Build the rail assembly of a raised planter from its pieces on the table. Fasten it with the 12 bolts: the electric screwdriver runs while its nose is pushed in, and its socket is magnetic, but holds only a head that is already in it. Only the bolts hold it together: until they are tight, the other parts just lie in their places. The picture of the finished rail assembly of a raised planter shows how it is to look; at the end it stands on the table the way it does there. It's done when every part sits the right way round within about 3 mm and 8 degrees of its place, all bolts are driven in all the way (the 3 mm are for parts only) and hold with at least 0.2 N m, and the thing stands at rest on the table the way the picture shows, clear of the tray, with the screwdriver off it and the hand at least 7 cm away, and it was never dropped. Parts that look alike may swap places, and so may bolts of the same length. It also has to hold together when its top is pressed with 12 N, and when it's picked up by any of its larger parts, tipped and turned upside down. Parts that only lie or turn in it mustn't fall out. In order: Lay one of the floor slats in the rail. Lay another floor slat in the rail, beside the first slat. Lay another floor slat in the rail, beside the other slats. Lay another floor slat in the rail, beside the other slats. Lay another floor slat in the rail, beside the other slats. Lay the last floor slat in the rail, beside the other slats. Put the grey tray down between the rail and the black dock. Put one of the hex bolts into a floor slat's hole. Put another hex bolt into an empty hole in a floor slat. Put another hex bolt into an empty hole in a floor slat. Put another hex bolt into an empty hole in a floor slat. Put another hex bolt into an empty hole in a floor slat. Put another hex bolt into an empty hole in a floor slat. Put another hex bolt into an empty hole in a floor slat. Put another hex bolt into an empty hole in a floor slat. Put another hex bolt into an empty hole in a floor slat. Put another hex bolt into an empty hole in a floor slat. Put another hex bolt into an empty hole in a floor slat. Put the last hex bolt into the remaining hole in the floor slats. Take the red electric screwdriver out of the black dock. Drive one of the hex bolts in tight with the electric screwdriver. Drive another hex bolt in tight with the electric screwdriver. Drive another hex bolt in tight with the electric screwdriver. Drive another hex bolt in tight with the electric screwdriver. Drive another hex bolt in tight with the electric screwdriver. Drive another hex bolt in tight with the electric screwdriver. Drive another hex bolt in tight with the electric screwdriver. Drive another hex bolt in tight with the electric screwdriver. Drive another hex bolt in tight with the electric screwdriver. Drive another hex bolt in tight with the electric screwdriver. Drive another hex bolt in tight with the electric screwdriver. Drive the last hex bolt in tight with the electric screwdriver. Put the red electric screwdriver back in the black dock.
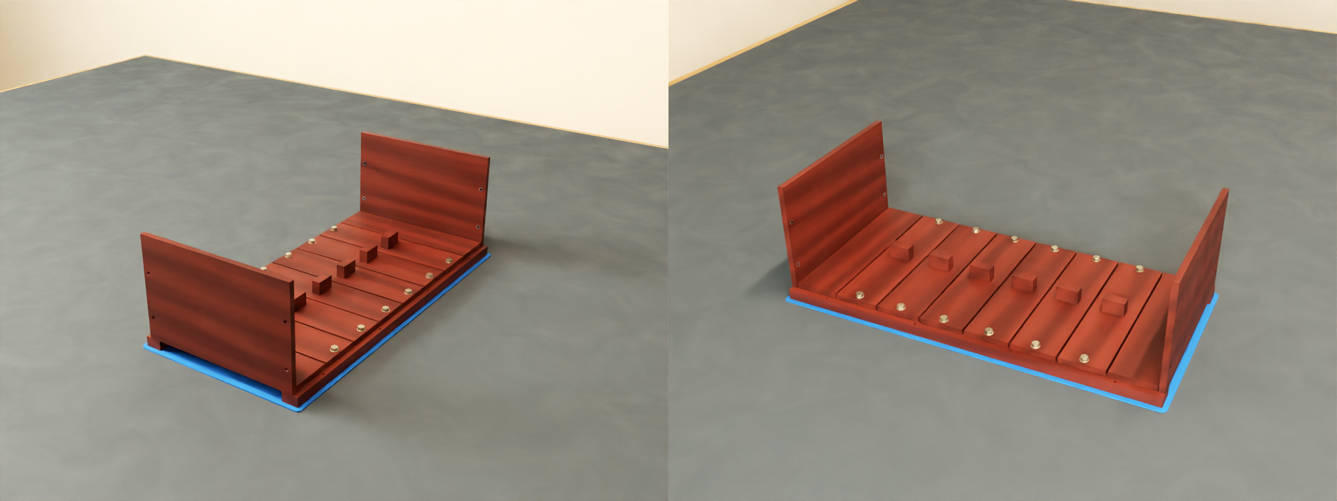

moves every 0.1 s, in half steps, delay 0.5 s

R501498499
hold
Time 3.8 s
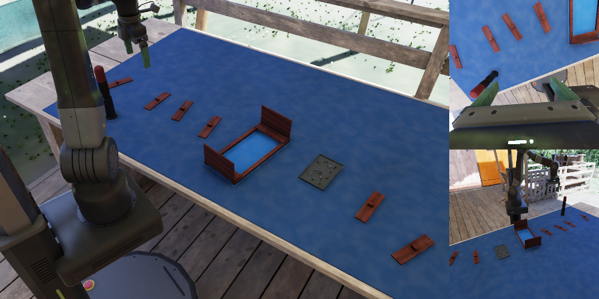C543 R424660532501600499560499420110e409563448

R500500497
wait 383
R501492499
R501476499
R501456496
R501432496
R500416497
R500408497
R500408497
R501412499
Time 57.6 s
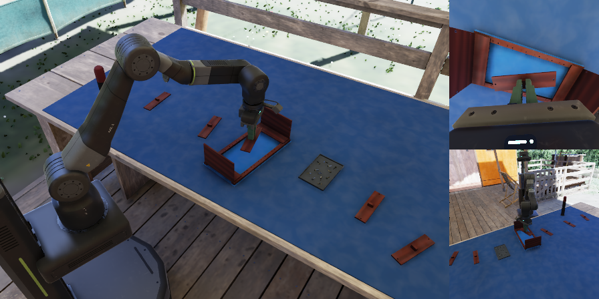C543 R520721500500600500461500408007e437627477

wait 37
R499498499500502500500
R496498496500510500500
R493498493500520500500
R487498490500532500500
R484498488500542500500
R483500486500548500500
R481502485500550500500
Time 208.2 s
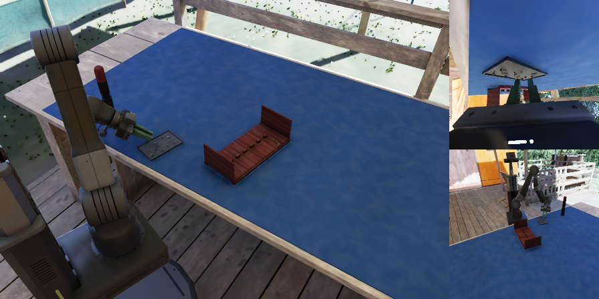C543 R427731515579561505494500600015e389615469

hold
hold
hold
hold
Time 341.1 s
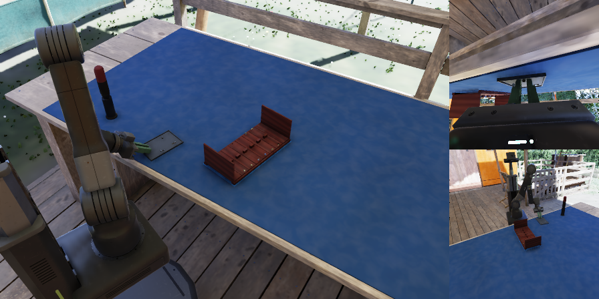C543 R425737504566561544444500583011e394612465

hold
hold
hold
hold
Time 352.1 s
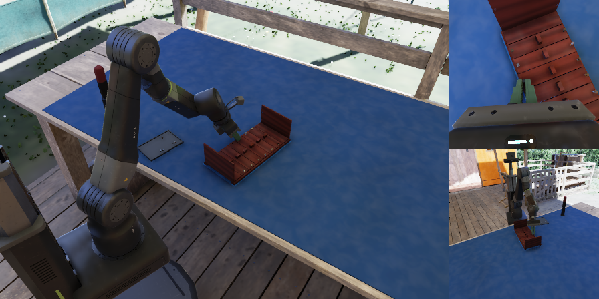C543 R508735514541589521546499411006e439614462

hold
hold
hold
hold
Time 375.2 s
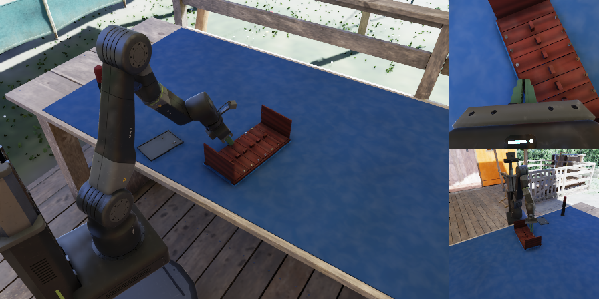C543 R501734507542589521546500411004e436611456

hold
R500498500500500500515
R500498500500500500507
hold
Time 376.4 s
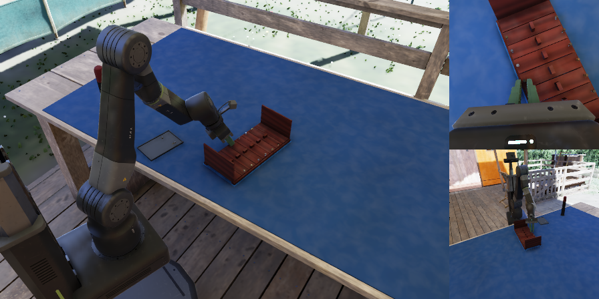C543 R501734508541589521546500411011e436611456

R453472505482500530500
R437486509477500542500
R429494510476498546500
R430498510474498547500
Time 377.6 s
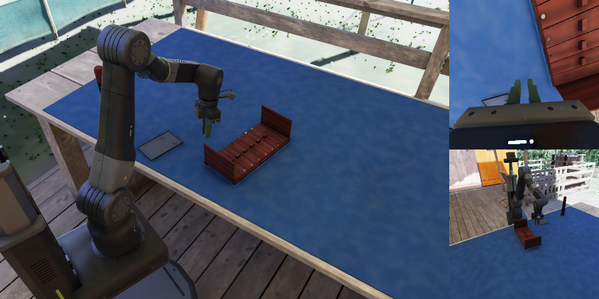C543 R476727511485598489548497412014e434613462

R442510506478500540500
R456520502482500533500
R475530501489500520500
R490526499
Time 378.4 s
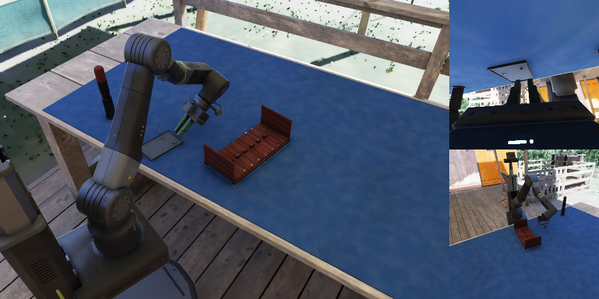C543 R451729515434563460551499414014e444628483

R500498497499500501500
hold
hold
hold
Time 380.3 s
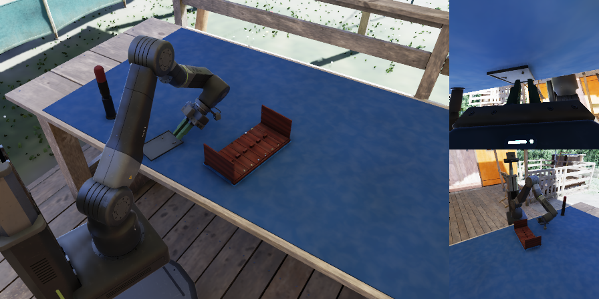C543 R450731515432561459551499414014e445632486

R493514496
R497508497
R497504497
R499500499
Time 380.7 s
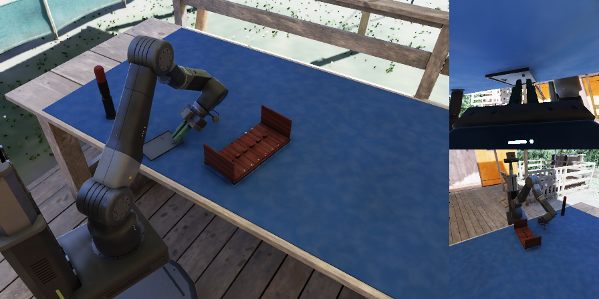C543 R448734514431562461549499413009e445631486

hold
R500502500
R500504500
R499506499
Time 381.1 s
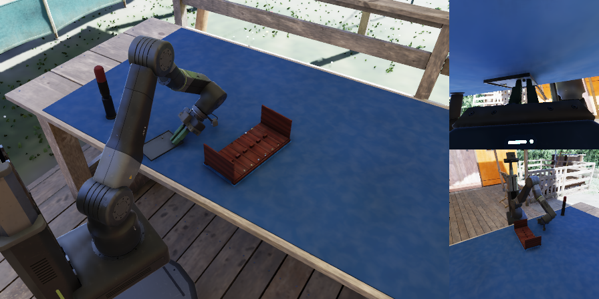C543 R446737513431562462548499412009e445632487

R500510497
R500512497501500499491
hold
hold
hold
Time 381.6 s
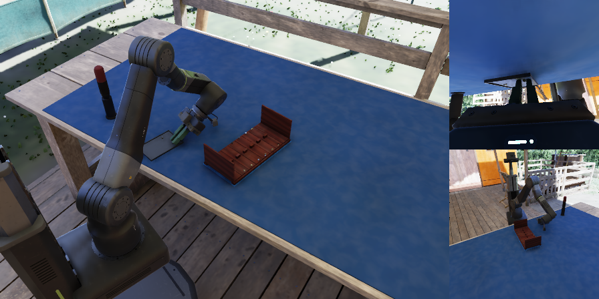C543 R446737514431561462548499412009e445632487

hold
hold
hold
hold
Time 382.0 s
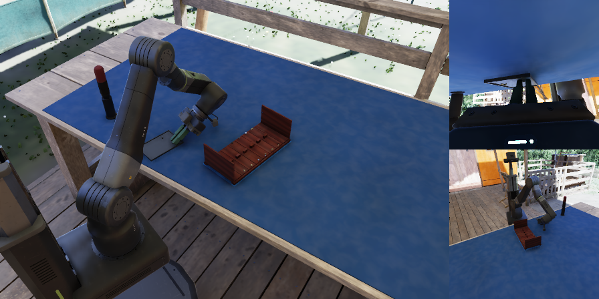C543 R446737513430561462548500412006e446633487

hold
R499512499501500499515
R499512499501500499504
hold
R503504503501500496500
R507496504
R510488504
R510480504
R506486503
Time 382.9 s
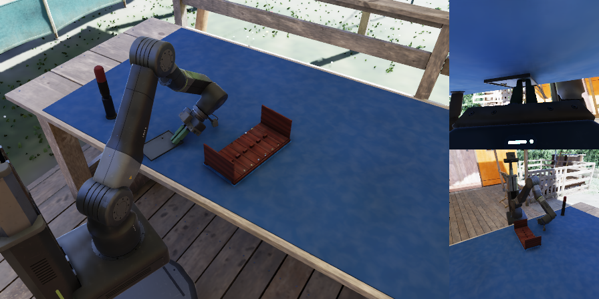C543 R446737513430560462548500412006e446633488

hold
hold
hold
hold
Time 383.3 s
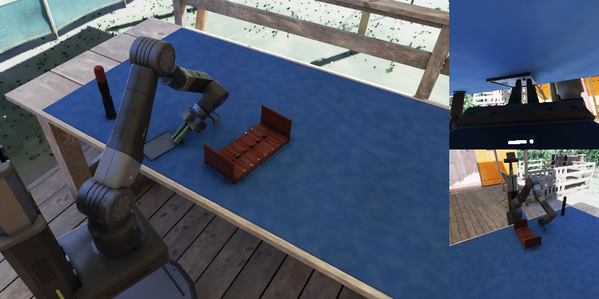C543 R448735515431561462548500412010e446633487

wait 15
R500498497
R500494497500498500500
R501490496500496500500
R500490497500496500500
R500492497500496500500
hold
hold
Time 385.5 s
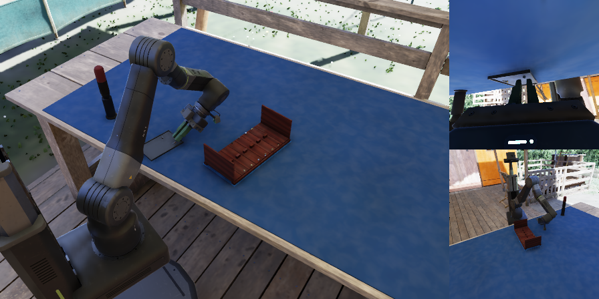C543 R449734515431562462548500412010e446632487

R500498497
hold
hold
hold
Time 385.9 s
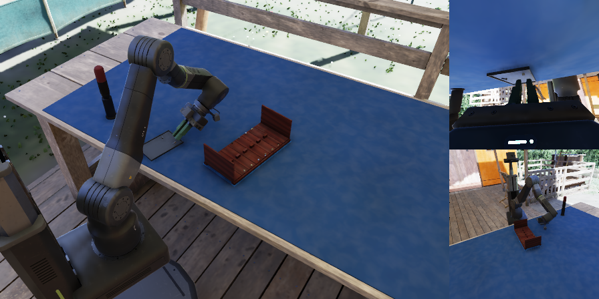C543 R449732515432562460551499414010e445632486

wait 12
R497502497
R490510493
R486516492
R487516493
R491512495
R496510496
R497506497
hold
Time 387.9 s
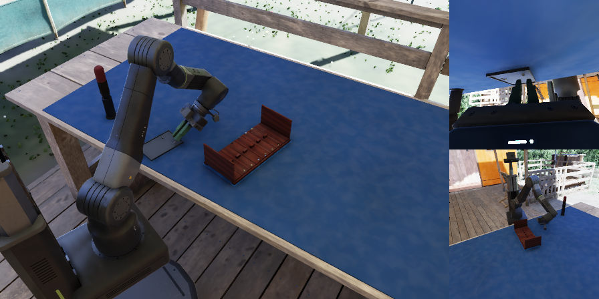C543 R448734514432562460551499414010e445632487

R499500499
R500500500
R500502500
R500504500
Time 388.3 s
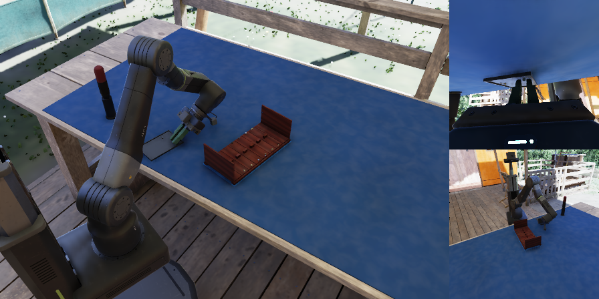C543 R446737513432562460551499414010e444632488

R501508499
R500510497499500499490
R499512499
R499512499
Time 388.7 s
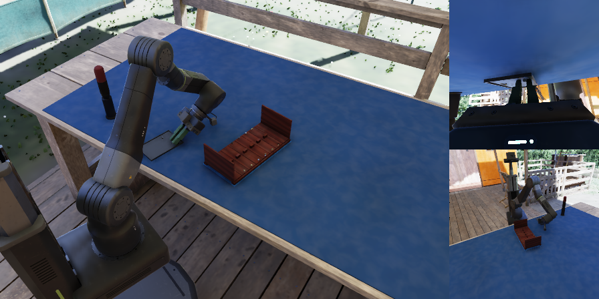C543 R446737514432561460551500414010e444633488

hold
hold
hold
hold
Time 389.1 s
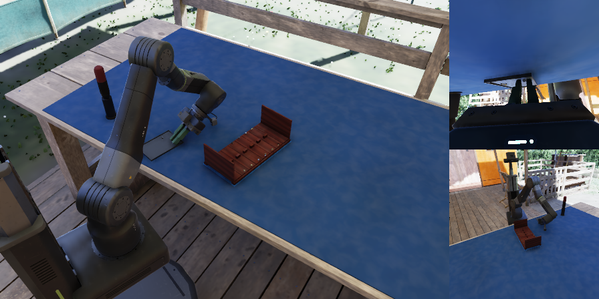C543 R446737514432561459551499414010e445633488

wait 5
R500512497501500499515
R500512497501500499504
R501508499
R506500503
R510492504501500496500
R513484504
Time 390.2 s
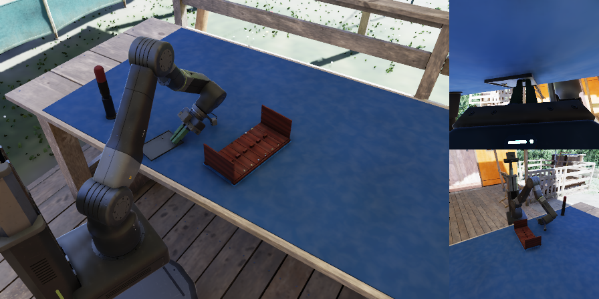C543 R446737514432560459551499414006e445634489

R510482501
hold
hold
hold
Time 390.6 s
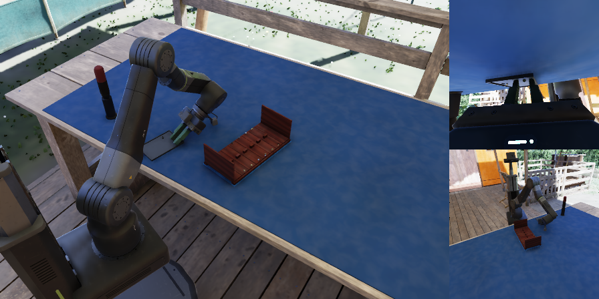C543 R447737515432560459551499414011e445634489

hold
hold
hold
hold
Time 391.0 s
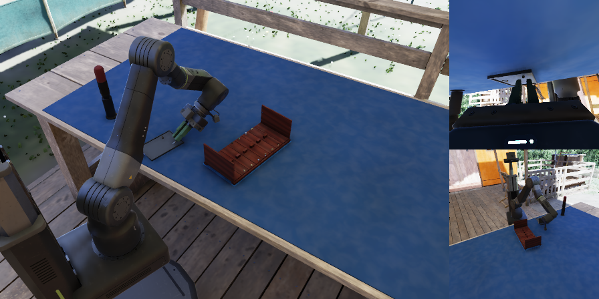C543 R449734515432561459551499414010e445633488

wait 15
R500496500500496500500
R500494500500492500500
R500494500500492500500
R501494499500492500500
R501494499500492500500
R499496499500492500500
R499496499501494499500
R500496500501496499500
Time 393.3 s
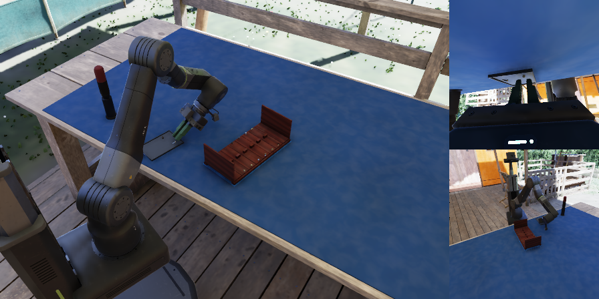C543 R449734515434561457554499416010e445633488

R501498499500498500500
hold
hold
hold
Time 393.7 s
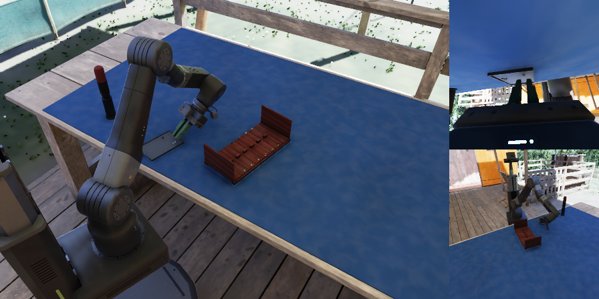C543 R449733516436561453559499419010e444633489

hold
hold
hold
hold
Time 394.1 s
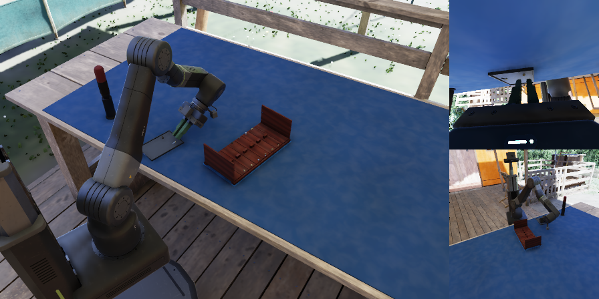C543 R449733516437561452560499420010e443633489

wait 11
R496502496
R493508493
R493512490
R493512490
R493512493
R493512493
R494512494
R496512496
R497512497500500500490
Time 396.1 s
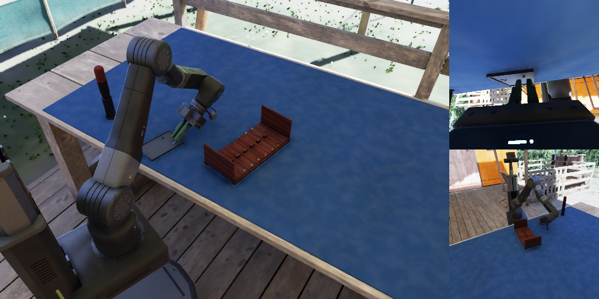C543 R448735515437561452560499420010e443634490

hold
hold
hold
hold
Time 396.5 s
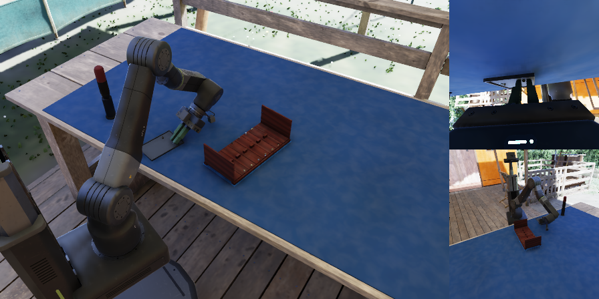C543 R447737514437561452560499420010e443634490

hold
hold
hold
hold
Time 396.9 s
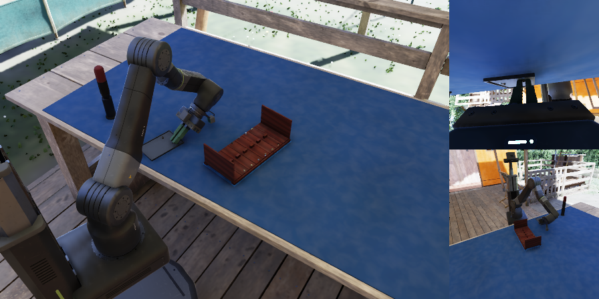C543 R446737514436560452560499420006e443635491

hold
R500512497503500497514
R500512497503500497504
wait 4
R500508500
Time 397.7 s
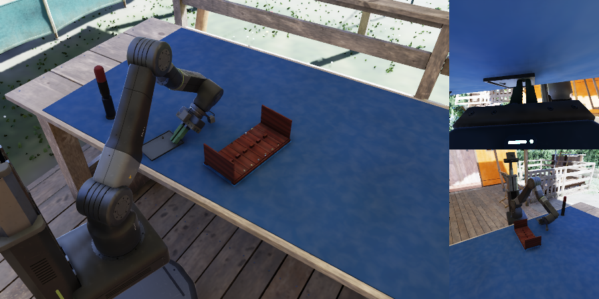C543 R446737514436560452560500420006e443635491

R504500504
R509492505
R511484505
R509482503
hold
R500498500
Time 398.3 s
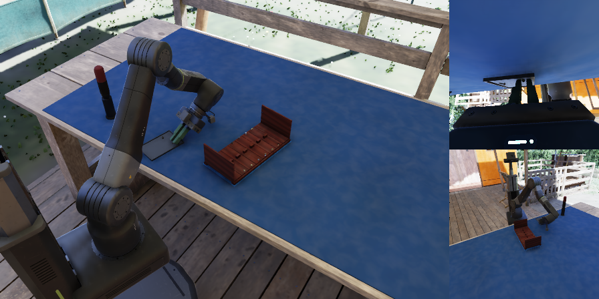C543 R447737514436561452560500420010e443635491

hold
hold
hold
hold
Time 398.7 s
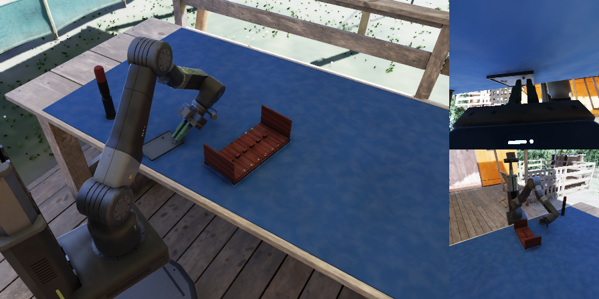C543 R449735515437561452560499420010e444634490

hold
hold
hold
hold
hold
hold
R500498497
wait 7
R500500497
R496504493
R491508492500498500500
R491512492
R493514493
R494512494
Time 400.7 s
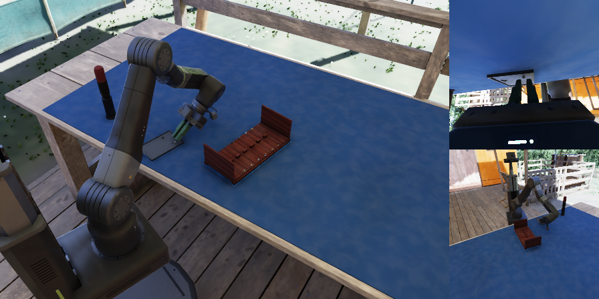C543 R449734515437561452560499420010e443634490

R496512496
R496512496499500499490
hold
hold
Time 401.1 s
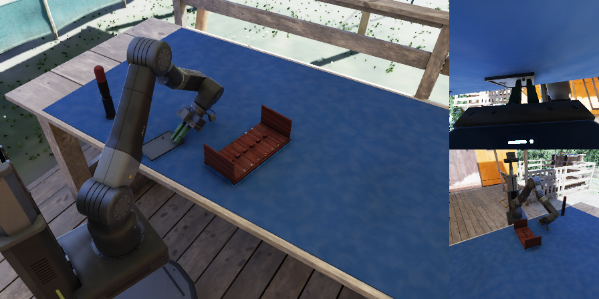C543 R447737514437561452561499421010e443634491

hold
R500512497
hold
hold
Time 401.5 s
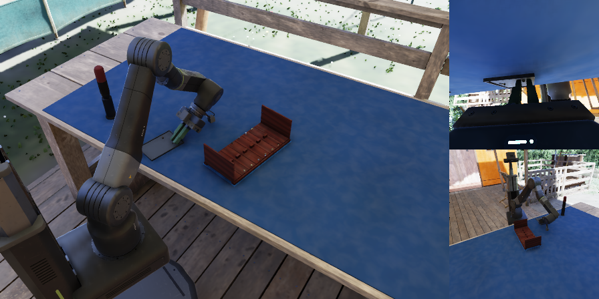C543 R447737514437561451561499421010e443635491

hold
hold
R500512497501500496514
R500512497501500496504
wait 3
R501506501
R506496503
R507488504
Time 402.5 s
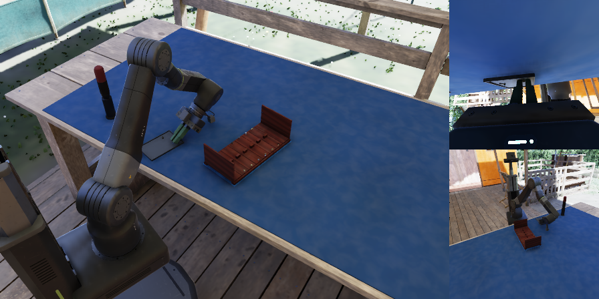C543 R447737514437560451561499421006e443635491

R509482505501500499500
R506486503
hold
hold
